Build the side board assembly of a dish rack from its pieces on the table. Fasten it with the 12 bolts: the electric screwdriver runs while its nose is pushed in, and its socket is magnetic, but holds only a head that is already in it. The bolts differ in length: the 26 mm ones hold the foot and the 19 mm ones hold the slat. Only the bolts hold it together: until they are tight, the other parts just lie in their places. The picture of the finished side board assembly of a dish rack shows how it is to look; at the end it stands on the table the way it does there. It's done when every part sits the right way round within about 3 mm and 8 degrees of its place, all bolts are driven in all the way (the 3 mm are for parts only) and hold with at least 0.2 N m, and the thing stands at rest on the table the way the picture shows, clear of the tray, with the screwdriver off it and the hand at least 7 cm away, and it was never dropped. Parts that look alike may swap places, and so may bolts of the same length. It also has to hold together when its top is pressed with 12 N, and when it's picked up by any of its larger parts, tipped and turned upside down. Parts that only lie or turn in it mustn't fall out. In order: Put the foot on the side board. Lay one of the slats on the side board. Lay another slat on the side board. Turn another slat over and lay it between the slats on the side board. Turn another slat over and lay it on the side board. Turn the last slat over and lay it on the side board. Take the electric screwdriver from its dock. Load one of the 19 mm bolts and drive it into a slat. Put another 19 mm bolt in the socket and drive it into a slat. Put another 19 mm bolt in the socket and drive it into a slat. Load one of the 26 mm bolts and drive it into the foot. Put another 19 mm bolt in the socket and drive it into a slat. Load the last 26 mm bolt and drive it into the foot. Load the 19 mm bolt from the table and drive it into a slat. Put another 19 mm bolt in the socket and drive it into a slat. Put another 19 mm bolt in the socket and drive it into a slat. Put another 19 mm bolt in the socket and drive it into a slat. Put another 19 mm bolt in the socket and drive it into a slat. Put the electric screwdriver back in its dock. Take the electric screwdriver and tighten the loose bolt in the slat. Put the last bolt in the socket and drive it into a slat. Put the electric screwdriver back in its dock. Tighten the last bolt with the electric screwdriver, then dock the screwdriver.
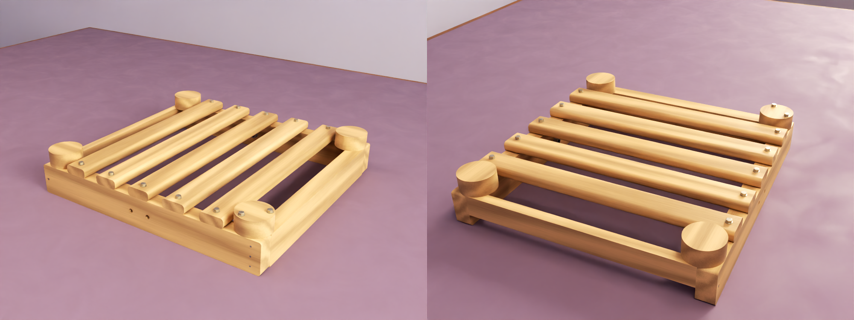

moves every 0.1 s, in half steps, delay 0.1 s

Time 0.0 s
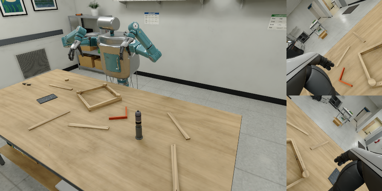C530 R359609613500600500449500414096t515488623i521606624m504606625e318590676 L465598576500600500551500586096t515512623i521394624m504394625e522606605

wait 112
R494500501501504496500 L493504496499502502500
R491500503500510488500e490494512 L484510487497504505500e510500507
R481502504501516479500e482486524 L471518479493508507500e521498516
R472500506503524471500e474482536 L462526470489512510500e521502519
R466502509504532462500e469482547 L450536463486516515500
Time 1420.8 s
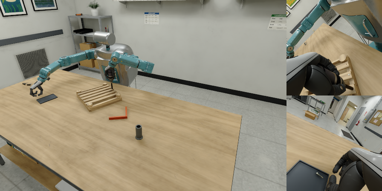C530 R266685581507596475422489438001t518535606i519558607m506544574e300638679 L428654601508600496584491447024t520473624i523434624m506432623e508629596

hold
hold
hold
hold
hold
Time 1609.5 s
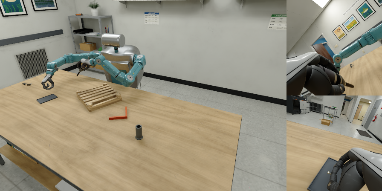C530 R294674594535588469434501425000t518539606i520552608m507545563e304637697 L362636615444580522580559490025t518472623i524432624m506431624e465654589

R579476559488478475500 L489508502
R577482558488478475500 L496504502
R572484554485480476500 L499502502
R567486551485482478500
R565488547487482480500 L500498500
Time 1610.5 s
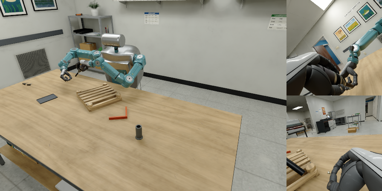C530 R330666620572561468460500408000t518539606i520552608m507545563e310631728 L360638616442578522579561491025t518472623i524432624m506431624e464657590

R527498520494494491500
R521500516494496494500
R516500513496496495500
R509500508
R505500503499498497500
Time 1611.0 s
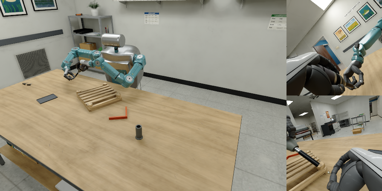C530 R336665624577555469464498407000t518539606i520552608m507545563e313630733 L360638616442578522579561491025t518472623i524432624m506431624e464657590

hold
R500500500
hold
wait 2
Ri500496497
hold
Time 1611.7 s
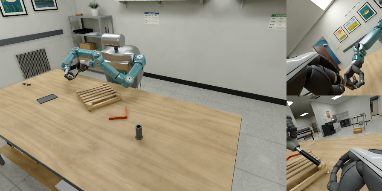C530 R336665624578554469465498406000t518539606i520552608m507545563e313630733 L360638616442578522579561491025t518472623i524432624m506431624e464657590

Rt501504499
hold
hold
hold
hold
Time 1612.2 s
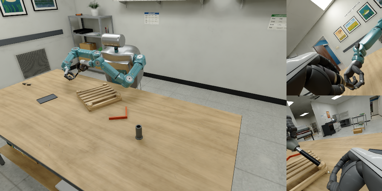C530 R336665624578554469465498406000t518540606i519552608m507545563e313630733 L360638616442578522579561491025t518472623i524432624m506431624e464657590

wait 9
Lm499515493
hold
Lt502472489
hold
hold
Lm501514494
hold
hold
hold
Rt500503498
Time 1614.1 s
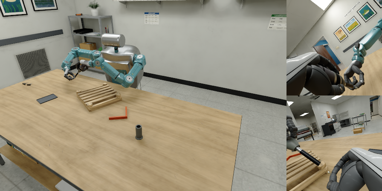C530 R336665624578554469465498406000t518540606i519552608m507545563e313630733 L360638616442578522579561491025t518472623i523432624m504431624e464657590

Lt501472489
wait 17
Li498516494
hold
hold
hold
hold
L499500502
L498506503
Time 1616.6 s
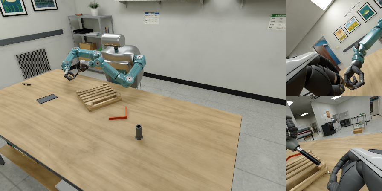C530 R336665624578554469465498406000t518540606i519552607m507545563e313630733 L360638616442578522579561491025t518472623i524432624m504431624e464657590

L496512507
L492514509
L489512510
L490510508
L492508505
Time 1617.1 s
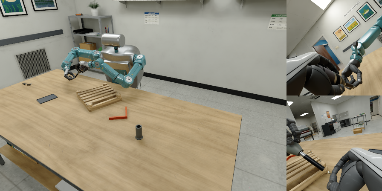C530 R336665624578554469465498406000t518540606i519552607m507545563e313630733 L358641618442579522579561491025t518472623i524432624m504431624e463659591

L493506503
Rt499504498 L493504503
L496502502
L499500502
hold
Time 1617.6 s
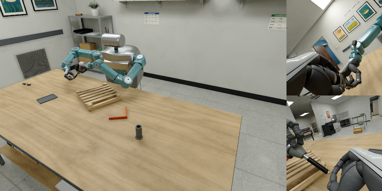C530 R336665624578554469465498406000t518540606i519552607m507545563e313630733 L356643618442578522579561491025t518472623i524432624m504431624e462660592

hold
L500498500
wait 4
L500498500498502499500
L500500500485516505500
L499502502468534512500
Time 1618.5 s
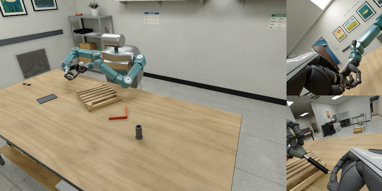C530 R336665624578554469465498406000t517540606i519552607m507545563e313630733 L356643618443579522579561488025t518472623i524432624m504431624e461659592

L497502501459544516500
L498500503456548516500e489466495
Rt501503499i501495497e501506503 L501500503456548516500e492452490
L502500501456546516500e492446490
L501500498469532511500
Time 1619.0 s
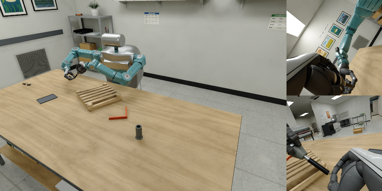C530 R336665625578554469465498406000t516540606i519552608m507545563e313631733 L356643618439578516555556438025t518472623i524432624m504431624e460652591

Rt501502499i501496498m500500501 L501500498488512504500t501473490e497484498
Rt501503499i501496497m500500502 L501500498512486496500m501515494
R500498500i501495497m500500501 L498498496532466488500
L497498498541456484500
Rm500500499 L496498502544454484500
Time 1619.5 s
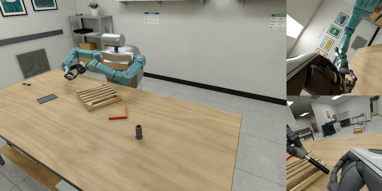C530 R336665624578554469465498406000t517540606i519552608m507545564e313631733 L355644618440578517560558444025t518472623i524432624m505431624e461648589

L498498503546452485500
L499498504546452485500t501472489
L501500506544454484500
L501500503544454484500
L500500500547452483500
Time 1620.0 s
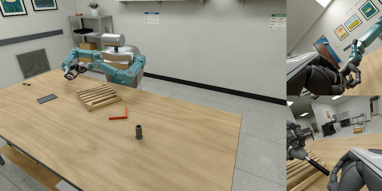C530 R336665625578554469465498406000t517539606i519552608m507545563e313631733 L355644619443579523581559499025t518472623i524432624m505431624e467645586

L499498497546450485500
L499498497546450485500
L497498498544454484500
L497498498529468488500
hold
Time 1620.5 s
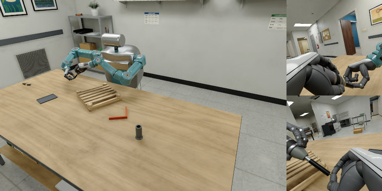C530 R336665624578554469465498406000t517539606i519552608m507545563e313631733 L355643619442576531576536554025t517472623i524432624m505431624e461651590

L500500500488512504500
L502500501469534511500
L502500501457546515500
L502500501456548516500e529474481
L502500501456548516500
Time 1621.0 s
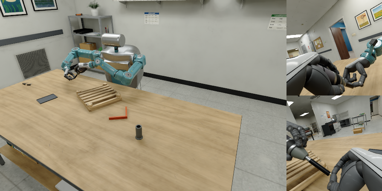C530 R336665624578554469465498406000t517539606i519552608m507545563e313631733 L355644619443578527582551527025t517472623i524433624m505431624e464650588

Rt501504498 L502500501457546515500
L504496498471532512500
L507490497
L510488495497502501500
L512486496
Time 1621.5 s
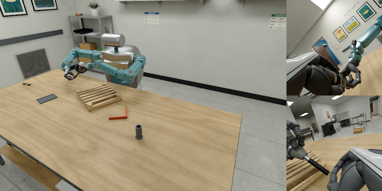C530 R336665624578554469465498406000t517539606i519552608m507545563e313631733 L356643618442578523579561490025t517472623i524433624m505431624e468643585

L512486496
R500502500 L512484496
L514480493
L514476490
L507482493
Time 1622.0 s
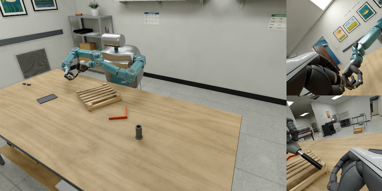C530 R336665624578554469465498406000t517539606i519552608m507545563e313631733 L359639617442579522579561490025t517472623i524433624m505431624e471641584

L502492497
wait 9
Lt502472489
hold
hold
hold
hold
hold
hold
hold
Rt501503499
hold
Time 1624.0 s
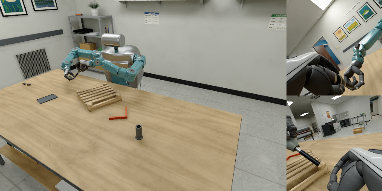C530 R336665624578554469465498406000t517539606i519552608m507545563e313631733 L360637616442579522579561490025t518472623i524432624m505431624e471640584

hold
hold
hold
hold
hold
Lm501515493
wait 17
Lt502472489
hold
hold
hold
hold
hold
hold
hold
hold
hold
hold
L499500502
L492508505
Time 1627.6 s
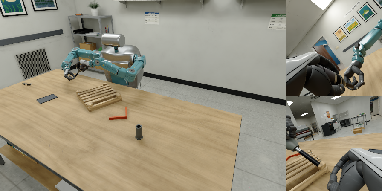C530 R336665624578554469465498406000t518539606i519552608m507545563e313631733 L360637616442579522579561490025t518472623i524432624m506431624e471640584

L484516506
L484516506
L488512507
L490510508
L488510507
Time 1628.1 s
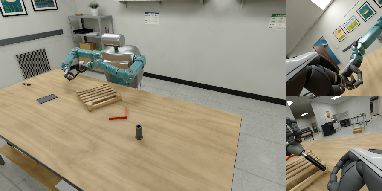C530 R336665624578554469465498406000t518539606i519552608m507545563e313631733 L356641618442579522579561490025t518472623i524432624m506431624e469642585

R500498500 L491508503
L494506501
Ri501495496 L498504503
L498502503
hold
